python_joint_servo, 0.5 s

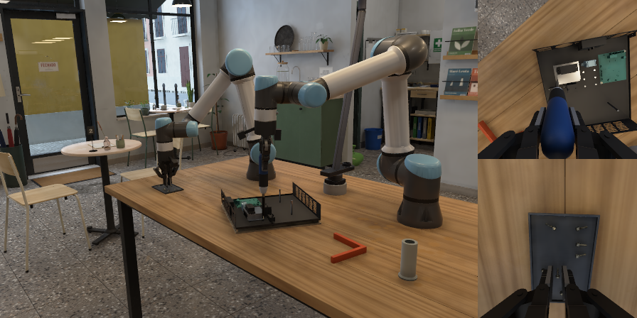R joints -38 13 126 139 90 -126, 501 -594 39, 0 0 -100, 100 -2 0, 12. L joints 26 6 101 110 89 -12, 477 68 230, 3 -3 -100, -61 -79 0, 32. Camera 1423 1109 567, -61 -76 -22, -78 63 -3
right.servo_j([-0.658, 0.235, 2.197, 2.433, 1.576, -2.206])
right.gripper.move(0.012)
left.servo_j([0.448, 0.111, 1.768, 1.913, 1.560, -0.206])
left.gripper.move(0.032)

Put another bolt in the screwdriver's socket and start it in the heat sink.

left.servo_j([0.448, 0.116, 1.762, 1.910, 1.561, -0.206])
left.gripper.move(0.000)
